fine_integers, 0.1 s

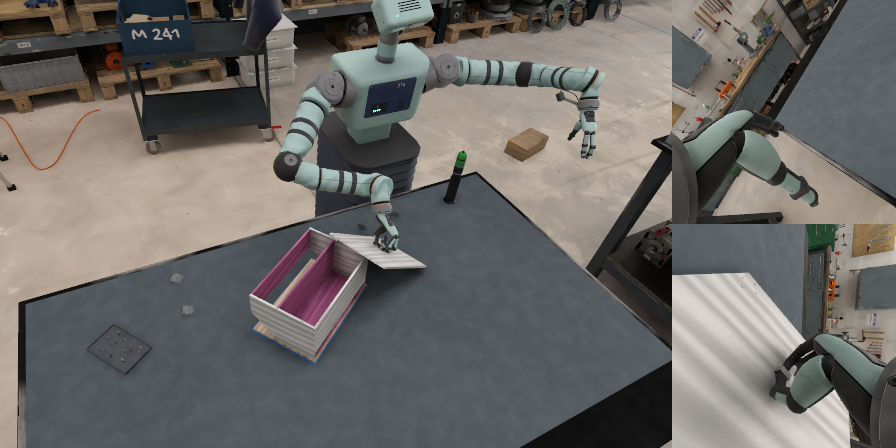R 505 -234 109, 25 -55 -80, 91 41 1, 0, tips 15 32 90, 15 48 90, 5 38 53. L 540 445 356, 1 0 -100, -94 34 -1, 81, tips 13 10 103, 18 -89 104, 3 -90 105. Base. Camera 1306 -831 1151, -64 34 -69, 43 90 5
50550,-23387,10930,13977,21398,-4550,0,1523,3165,8951,1550,4833,9018,544,3751,5310,54043,44477,35553,-18056,25673,-102,8060,1271,1032,10332,1782,-8906,10425,347,-8956,10524,0,0,0

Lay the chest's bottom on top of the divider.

50503,-23110,11257,14172,21674,-4300,0,1682,4468,8182,1847,3539,8165,546,3753,5301,54049,44496,35528,-18054,25670,-100,8060,1269,1032,10331,1783,-8906,10425,347,-8956,10524,-1,1,0
